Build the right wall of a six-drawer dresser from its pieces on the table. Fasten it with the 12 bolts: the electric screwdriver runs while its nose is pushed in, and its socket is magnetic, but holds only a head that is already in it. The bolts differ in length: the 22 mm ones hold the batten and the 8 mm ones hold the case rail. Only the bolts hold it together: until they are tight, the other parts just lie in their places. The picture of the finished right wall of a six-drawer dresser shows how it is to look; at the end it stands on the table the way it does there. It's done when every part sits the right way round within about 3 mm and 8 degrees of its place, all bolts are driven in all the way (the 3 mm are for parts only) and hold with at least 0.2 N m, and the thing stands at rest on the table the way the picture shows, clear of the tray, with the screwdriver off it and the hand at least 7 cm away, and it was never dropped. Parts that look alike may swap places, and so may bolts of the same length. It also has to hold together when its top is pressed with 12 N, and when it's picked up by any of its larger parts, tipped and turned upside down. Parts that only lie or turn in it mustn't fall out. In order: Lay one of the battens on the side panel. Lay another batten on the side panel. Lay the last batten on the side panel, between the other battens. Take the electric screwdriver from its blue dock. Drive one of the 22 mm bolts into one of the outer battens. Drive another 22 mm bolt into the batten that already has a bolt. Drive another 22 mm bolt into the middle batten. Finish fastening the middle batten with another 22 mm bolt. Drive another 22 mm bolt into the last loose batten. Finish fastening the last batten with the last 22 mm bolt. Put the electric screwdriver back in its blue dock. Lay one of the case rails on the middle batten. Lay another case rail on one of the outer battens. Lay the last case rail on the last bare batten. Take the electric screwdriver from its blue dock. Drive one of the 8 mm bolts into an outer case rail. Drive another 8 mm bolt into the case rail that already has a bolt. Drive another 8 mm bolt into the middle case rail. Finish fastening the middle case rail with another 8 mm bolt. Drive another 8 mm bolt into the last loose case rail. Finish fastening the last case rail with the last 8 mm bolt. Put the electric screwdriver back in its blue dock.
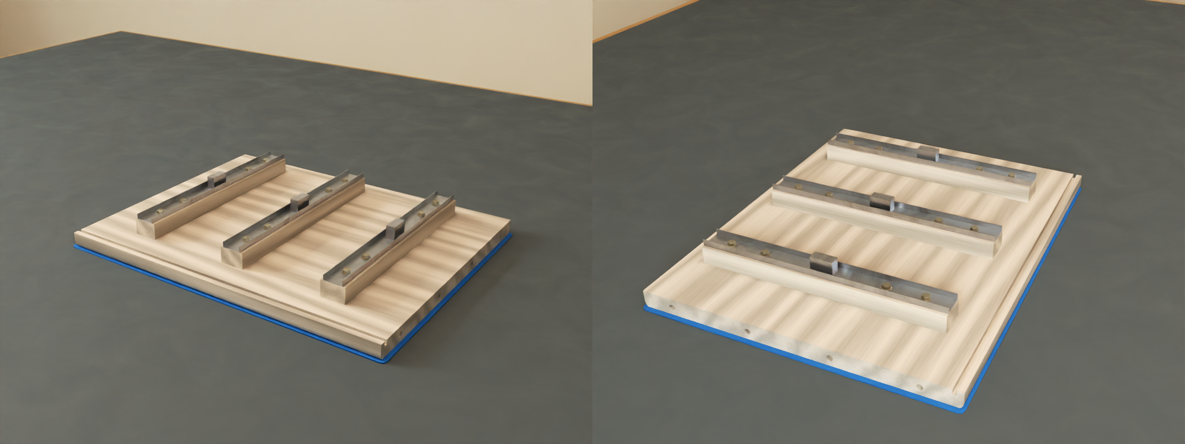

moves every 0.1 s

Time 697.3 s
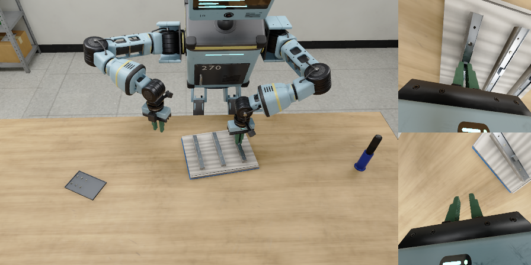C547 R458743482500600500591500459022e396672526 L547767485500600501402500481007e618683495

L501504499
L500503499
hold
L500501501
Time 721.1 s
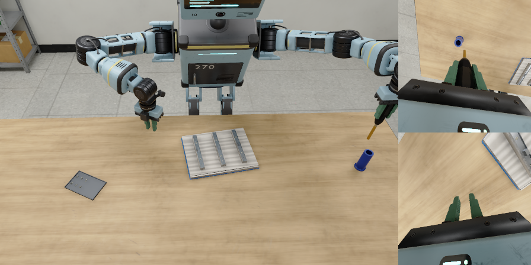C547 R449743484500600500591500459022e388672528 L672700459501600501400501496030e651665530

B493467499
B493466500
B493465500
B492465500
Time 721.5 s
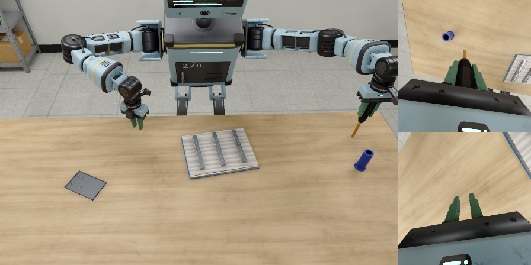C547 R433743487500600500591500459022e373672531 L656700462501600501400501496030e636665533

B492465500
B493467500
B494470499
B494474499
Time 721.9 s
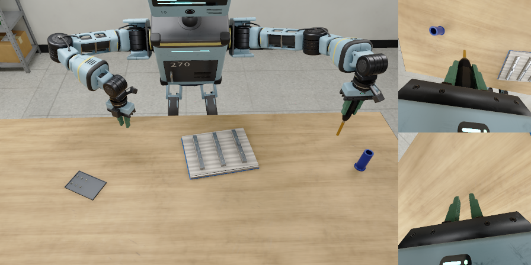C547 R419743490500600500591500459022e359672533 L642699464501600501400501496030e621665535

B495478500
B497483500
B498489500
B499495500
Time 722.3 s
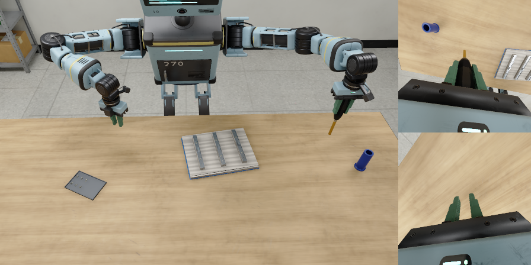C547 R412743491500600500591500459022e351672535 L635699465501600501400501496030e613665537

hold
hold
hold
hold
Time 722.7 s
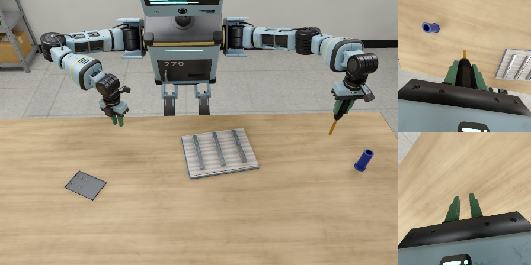C547 R413743491500600500591500459022e351672535 L636700465501600501400501496030e613665537

hold
hold
hold
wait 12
R499501499500502500500
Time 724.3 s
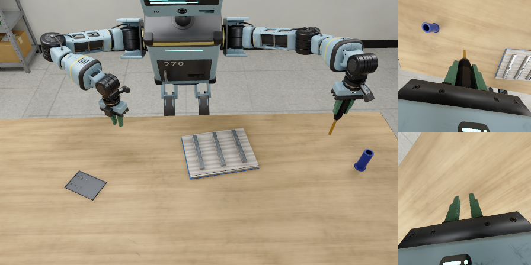C547 R412743491500600500591500459022e351672535 L636700465501600501400501496030e613665537

R495504493500512500500
R490507486500525500500
R486510479500537500500
R483512474500546500487e503502494
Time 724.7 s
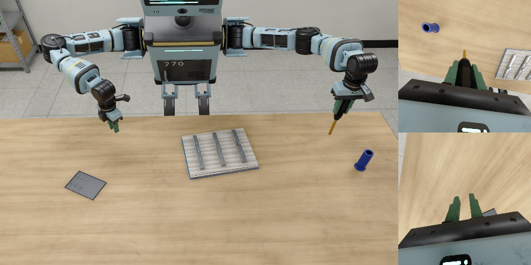C547 R408746483500600501566500425022e351673534 L636700465501600501400501496030e613665537

R482513472500550500500
R483512471500550500500
R483513472500549500500e507502489
R484513470499550500500 Le500502499
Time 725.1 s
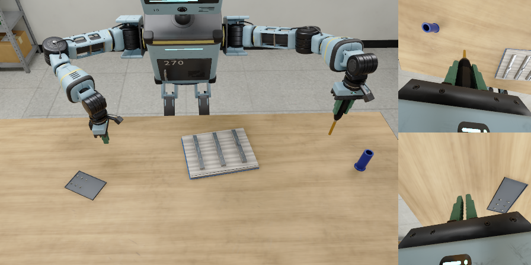C547 R401751470501600501497501400008e353674530 L636699465501600501400501496030e613664537

R484514470499550500500e510503486
R483515470500550500500
R483512469499550500500
R483514473500549500500e512505486
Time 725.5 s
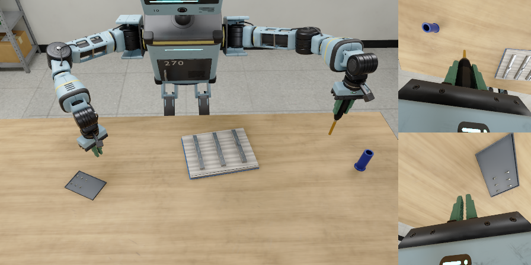C547 R393758457501600500430501429008e358677523 L636700465501600501400501496030e613665537

R483513473500550500500
R483512473499549500500
R482514473499550501500
R483513472500549500500
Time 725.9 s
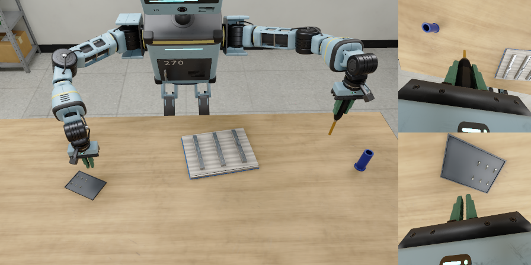C547 R385764445500600500400500496008e364680517 L636700465501600501400501496030e613664537

R484513473500546500500e520510482
R486512477499540501500 Le499501499
R489510484499529501500
R493506489499517500500
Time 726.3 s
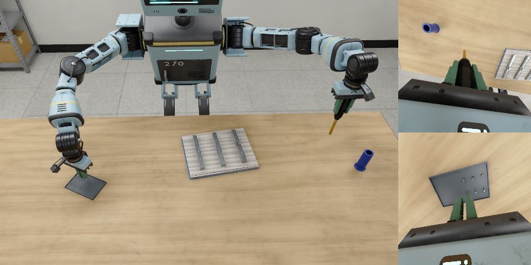C547 R379768436500600499411500546008e373684510 L636699465501600501400501496030e613664537

R496509497500508500500
hold
hold
hold
R499500501
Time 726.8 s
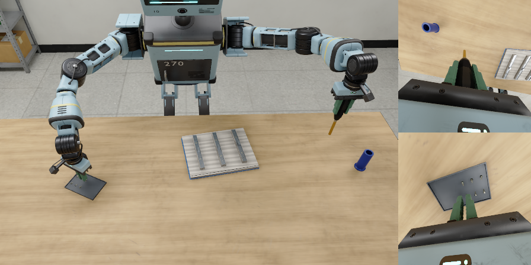C547 R379770436500600499413501550008e374686509 L636700465501600501400501496030e613665537

hold
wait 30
R500501499
R497506496500499500500
R494512492500498500500
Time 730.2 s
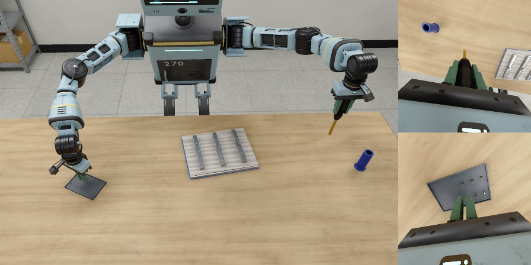C547 R378770435500600499413501549008e375687508 L636700465501600501400501496030e613665537

R494515491500498500500
R495513493500498500500
R498511497
R499509499
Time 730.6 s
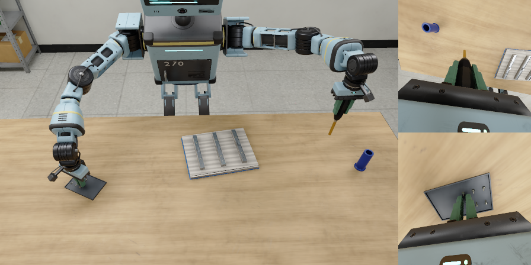C547 R376776432500600499412501547008e379693506 L636700465501600501400501496030e613665537

R500506499
hold
hold
R500501500500500500492
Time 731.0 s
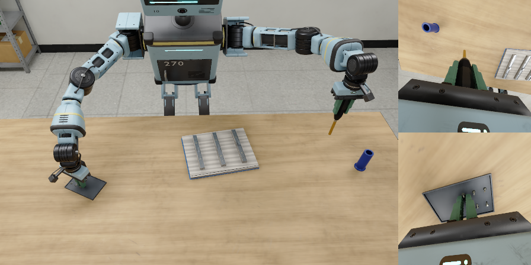C547 R377777432500600499412500547008e380694505 L636700465501600501400501496030e613665537

hold
hold
hold
hold
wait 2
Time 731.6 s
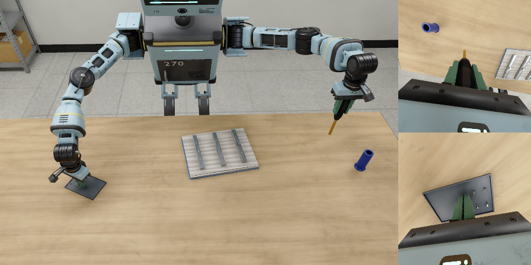C547 R377777432500600499412500547002e380694505 L636700465501600501400501496030e613665537

hold
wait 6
R500497500500499500500 L495500500500500501500
R502486501500498499500 L483503499500500502500
R509475504499492497500 L470505499500500504500
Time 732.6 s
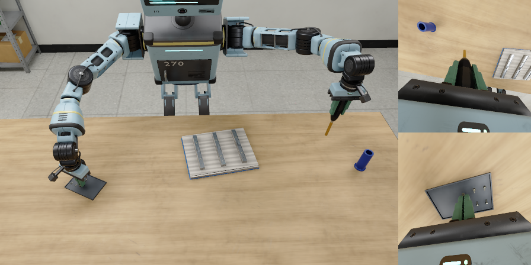C547 R377774432501600499410501544002e379692506 L631701465499600501400499496030e614665537

R523471509498480493500 L458507500500500506500
R534472514497470489500 L450508501500500508500
R541474518496464487500 L446510501500500509500e506505508
R545477520495461486500 L445511501500500509500
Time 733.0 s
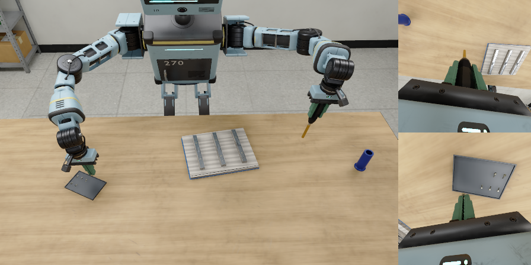C547 R393762439517598498402517499002e370684512 L610704465488599500401488496030e617668540

R549480520492460485500 L443511500500500508500
R550487523490460485500 L443513499500500508500e499505498
R551489523487460485500 L444511498499501509500
R550494523486461485500 L446511499500500509500
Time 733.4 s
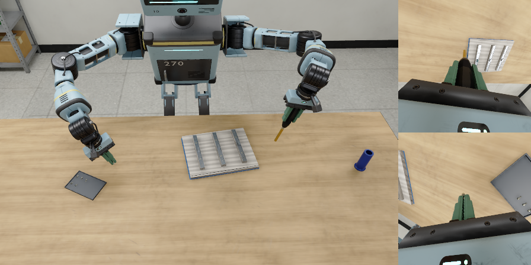C547 R415756448539592499425531441002e363684517 L586710465476597500403476497030e617670540

R550498520483462484500 L447510499500500508500
R550505521481463484500 L446511500500500508500e495502492
R550509522479465484500e497519503 L446510500499500509500
R547512523478467485500 L447508500499500509500
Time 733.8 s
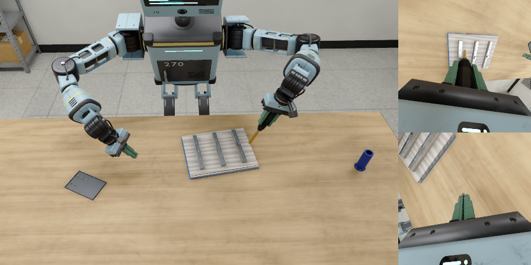C547 R437758458559581501475519405002e361691519 L563715465465594500406465497030e615672536

R540512521480472487500 L448507500499500508500e492502487
R533511516484479490500 L447508500500500508500
R527509509490487493500 L445510500500501509500
R518509505 L445513501500501508500e487506482
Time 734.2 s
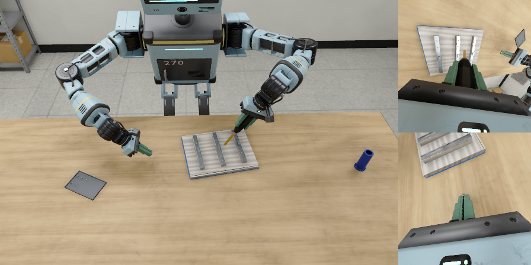C547 R451762464569572503503501400002e363698519 L540719465454589500411454497030e611674530

R508502501499499499500 L445510499499500508500
L445510499499500508500
L446509498499500509500e481506480
L447509498499500509500
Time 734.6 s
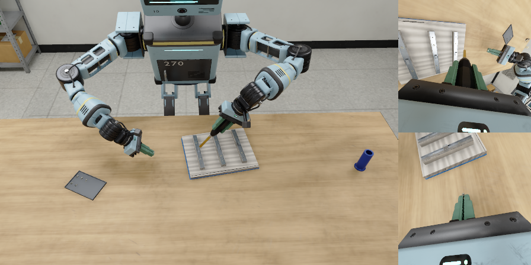C547 R452762464569572503503501400002e364699518 L517724465444583499417444498030e603677522

L446509498500500508500
L445510499500500508500e474509479
R500500500 L444511499499500509500
L446510499499500508500
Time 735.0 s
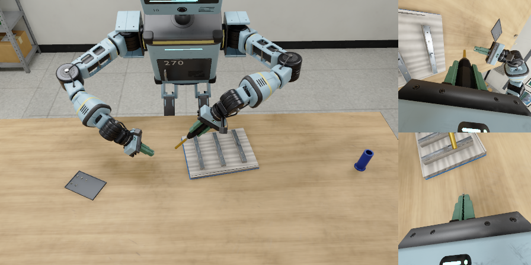C547 R452762464569572503503501400002e364699518 L493729465435576499424435498030e593681513

L452510499499500507500e473510483
L460507498499499506500
L473509499
L484508500500500502500
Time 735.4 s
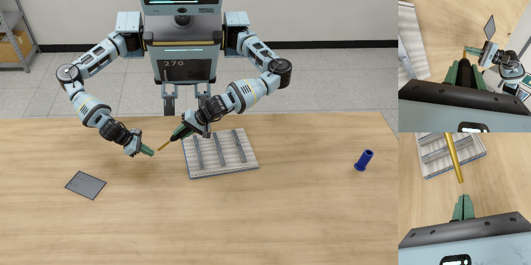C547 R452762464569572503503501400002e364699518 L478733465430572498429430498030e582685507

L494505501
L499501500
hold
hold
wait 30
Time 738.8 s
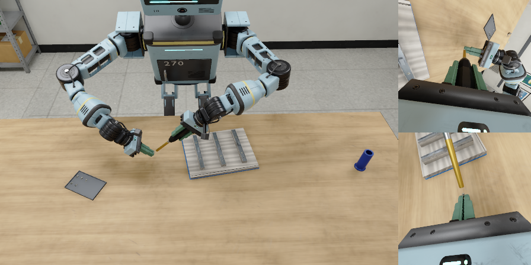C547 R452762464569572503503501400002e364699518 L477733465430571499429430498030e581686506

R502496500
R504493500499499501500
R505493500
R505496500
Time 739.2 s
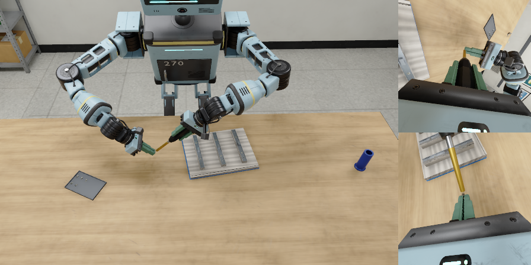C547 R454760464568573503504500400002e364698518 L477733465430571499429430498030e581686506

R503497499
R502497499
R502498501
R503499502
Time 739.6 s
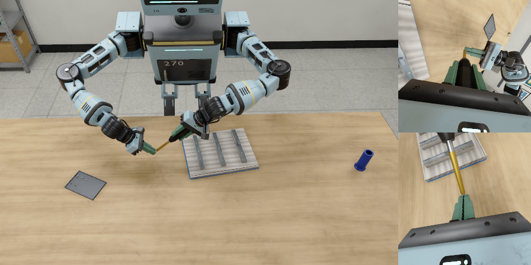C547 R455759464568573503504500400002e365698517 L477733465430571499429430498030e581686506

R502499500
R502499498
R502499499500500500500
R502499501500500502500 L499500500500499500500
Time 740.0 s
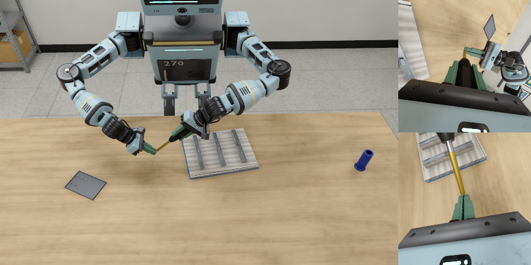C547 R455759464568574503504500400002e365698517 L478733465430571499429430498030e581686506

R502498501500500506500 L499501500504496500500
R502497500500500509500 L500501500508491501500
R501497500499500511500 L500502499515485501500
R501497501499500510500 L499502500520480501500e498492499
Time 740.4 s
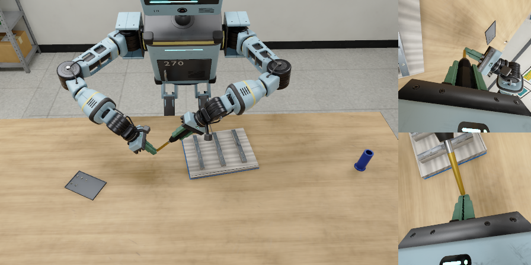C547 R455759464556583502503499400002e367693514 L478733464429571499432431475030e582685506

R501497501500500506500 L499501500523476501500
L500501501524475501500
L500501500525475501500
L500502500525475501500e498488500
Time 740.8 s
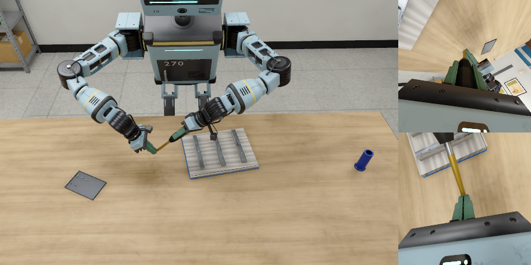C547 R455759464553585502503500400001e369691513 L478734465429570499450448430030e581682506

L500501501525475501500
L500501501524475501500
L499501501522477501500
L499501500518482500500
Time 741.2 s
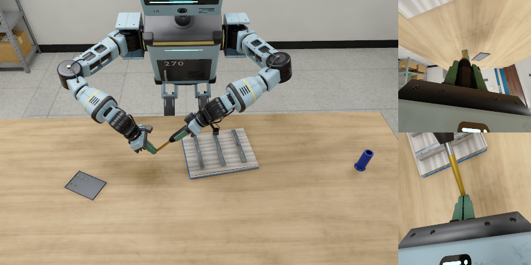C547 R455759464553585502503500400001e369691513 L478734465428569498480477405030e581677506

L499500500510490500500
L499501500503496500500
hold
hold
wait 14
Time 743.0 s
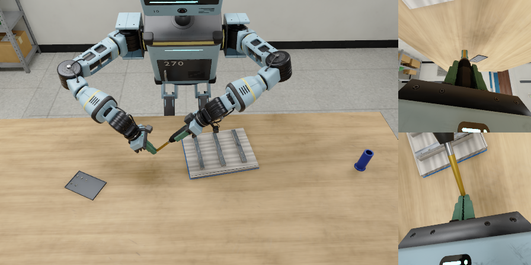C547 R455759464553585502503500400002e369691513 L478734465428569498486483402030e580676506

R501499500500500500514
R501499500500500500507
hold
hold
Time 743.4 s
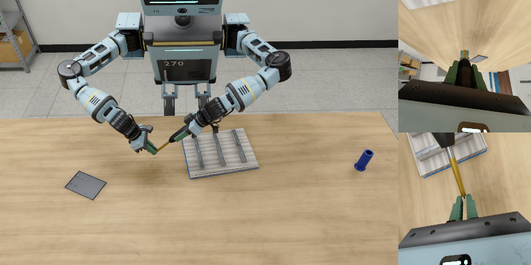C547 R455759464553585502503500400010e369691513 L478735465428570498486483403030e580676506

hold
hold
R497498500
R489492498501502500500
R478489495504508502500 L504497499499501499500
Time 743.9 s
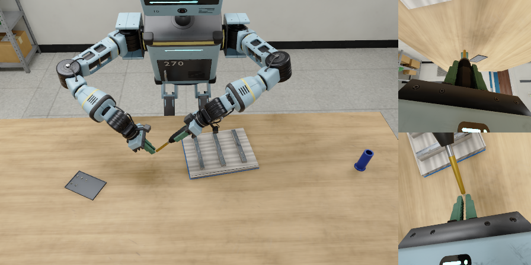C547 R452757463553585502501501400007e368690513 L478735464428569498486482403030e580676506

R465494490510520506500 L512490499496506495500
R456503486515530509500e493488506 L519484496491512490500
R450507484517535510500 L522484492484521484500
R449508485517536511500 L522486490480529479500e485476499
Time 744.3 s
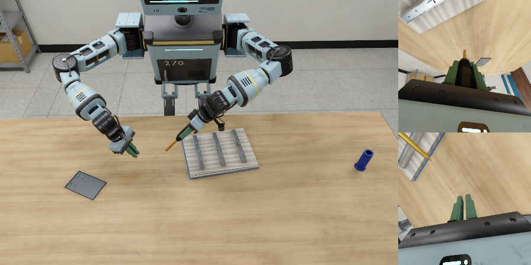C547 R433758457542591500457520412007e364686516 L486729462442581500460471413030e580670507

R449509485515536511500e497493502 L522489489481532477500
R449508484513537511500 L523490489484534476500
R450505482511538510500 L523491488487536477500
R450510483511538511500 L524497488490537477500
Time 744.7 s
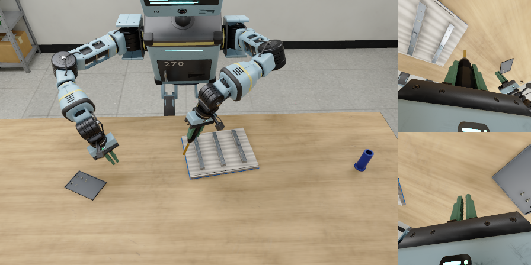C547 R410762450527596499414523454007e363684517 L496725458473596502415477453030e571662506

R450509482509538511500 L522499489493536479500e476492496
R449509482507539511500 L521500490495533481500
R450508484505539510500 L515503493497524486500
R452508485504538510500 L509505496499515491500
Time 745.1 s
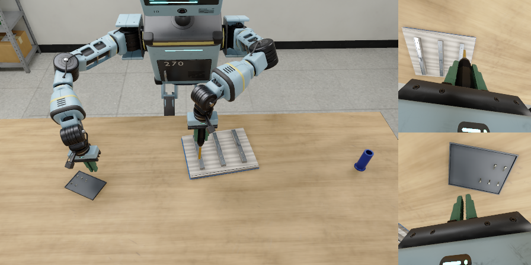C547 R388765442511599499401511511007e365684515 L503726454498600502400498494029e563661504

R457507486503534509500e511501491 L504503498500507495500
R465508488502528508500
R476509492501519506500
R488511496501510503500
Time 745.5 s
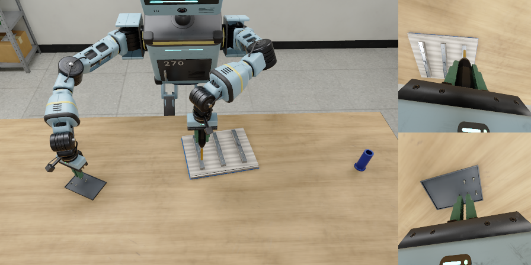C547 R374769438501600500411501546007e370686511 L504727454501600502400501497029e561661504

R495506498
hold
hold
hold
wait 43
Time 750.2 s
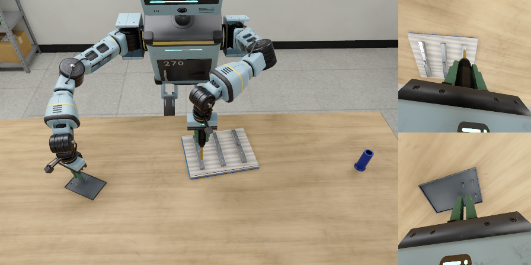C547 R373770438500600500412500547007e371687511 L504727454501600502400501497029e561661504

R499502499 L500501501
R497508496500502500500 L501507502
R495513492 L501513504
R496514493500502500500 L500514504
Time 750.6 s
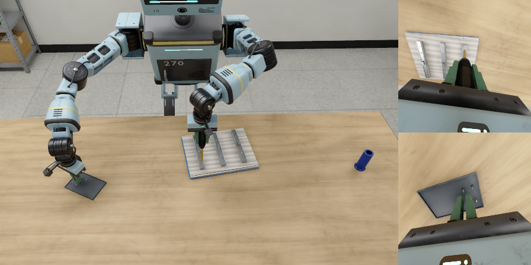C547 R372774436500600500413500549007e374690509 L504731455501600502400501497029e562662503

R498512496 L499512503
R499510498 L499510502
R500508499 L500508501
R500504499 L500505500
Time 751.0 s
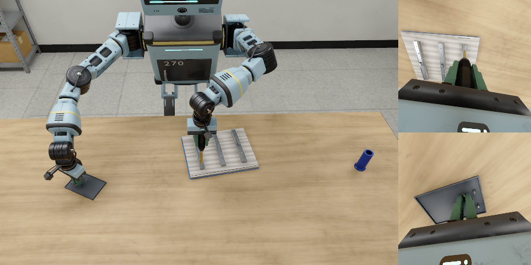C547 R372777435501600500413501550007e377694507 L504735456501600502400501497029e562664503

L500503500
L500502500
L500502500
L501501500
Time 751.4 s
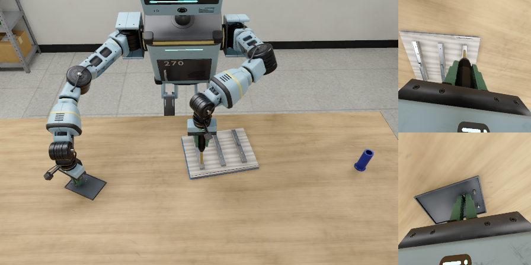C547 R372777435500600500413500550007e377694507 L504736456501600502400501497029e562665503

hold
L500500500
R500501500500501500493
hold
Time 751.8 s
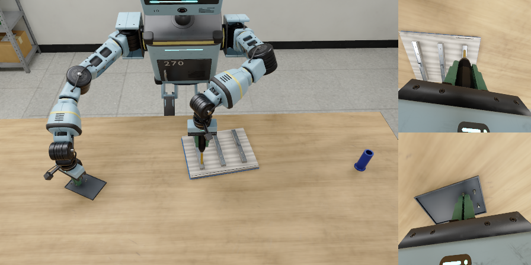C547 R372777435500600500414500551001e377694507 L504737456501600502400501497029e562665503

hold
hold
hold
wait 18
L500501500
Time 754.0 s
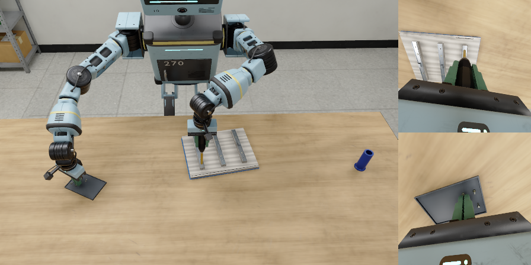C547 R372777435500600500414500551002e377694507 L504737456501600502400501497029e562665503

L500502500
L500504500
L500505500
hold
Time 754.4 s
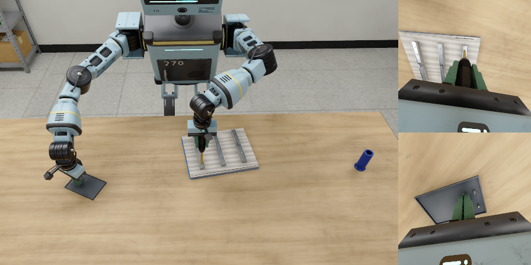C547 R372777435500600500414500551002e377694507 L504737456501600502400501497029e562666503

hold
hold
hold
hold
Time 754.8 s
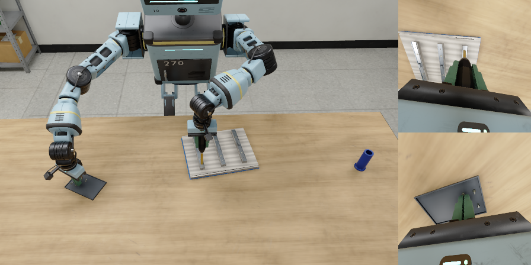C547 R372777435500600500414500551002e377694507 L504737456501600502400501497029e562666503

hold
L500504500
hold
hold
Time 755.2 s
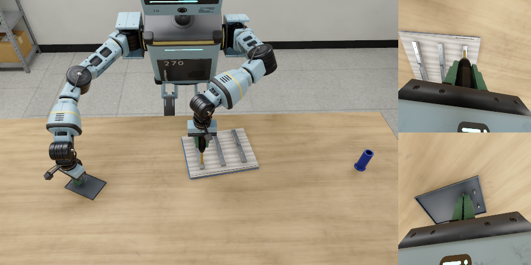C547 R372777435500600500414500551002e377694507 L504737456501600502400501497029e562666502

hold
Le512538495
Re498499500
hold
